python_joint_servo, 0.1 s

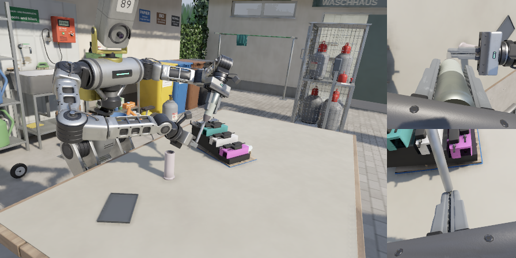R joints 64 35 -80 99 -93 35 -23, 473 32 117, 21 80 -57, 97 -26 -1, 2. L joints 81 39 -62 88 -79 87 24, 500 108 258, 4 -51 -86, -44 -78 44, 34. Torso joints 371. Base. Camera 963 -850 526, -46 83 -32, 86 51 7
right.servo_j([1.115, 0.616, -1.399, 1.725, -1.620, 0.602, -0.400])
right.gripper.move(0.002)
left.servo_j([1.414, 0.674, -1.090, 1.541, -1.384, 1.517, 0.413])
left.gripper.move(0.034)
torso.move(0.371)
base.move(0.000, 0.000, 0.000)

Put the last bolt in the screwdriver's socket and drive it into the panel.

right.servo_j([1.116, 0.617, -1.396, 1.728, -1.618, 0.599, -0.400])
right.gripper.move(0.000)
left.servo_j([1.402, 0.673, -1.096, 1.554, -1.394, 1.502, 0.421])
left.gripper.move(0.024)
